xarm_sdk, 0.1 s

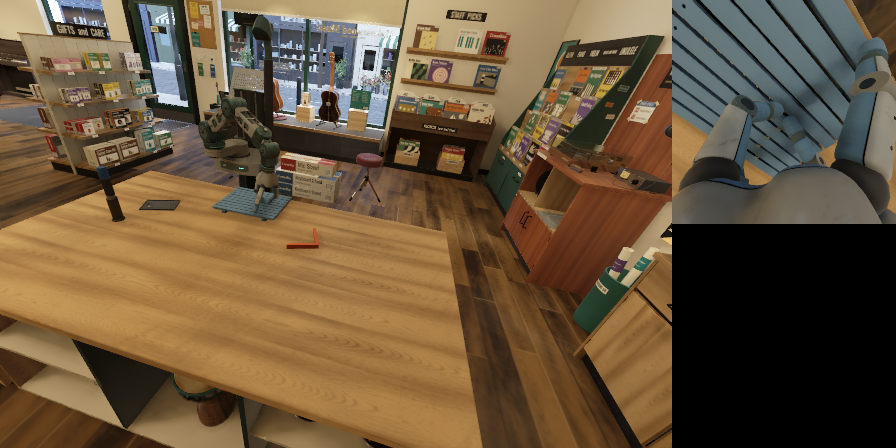R 423 370 42, 0 -10 -100, -2 99 -10, 7, tips 0 -15 156, 112 0 147, 0 11 155, -113 0 147. Base. Camera 1580 959 695, -84 -16 -51, -24 96 10
arm.set_servo_cartesian([422.7, 370.4, 41.8, -174.3, -0.1, -178.9])
arm.set_gripper_position(38)
arm.move_thumb(0.0, -14.7, 156.5)
arm.move_index(112.0, 0.0, 147.5)
arm.move_middle(0.0, 11.4, 155.4)
arm.move_ring(-113.2, 0.0, 147.2)
base.move(0.0, 0.0, 0.0)

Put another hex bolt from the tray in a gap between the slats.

arm.set_gripper_position(92)
arm.move_thumb(0.0, -18.7, 157.8)
arm.move_index(124.0, 0.0, 138.5)
arm.move_middle(0.0, 18.1, 157.6)
arm.move_ring(-123.2, 0.0, 139.2)
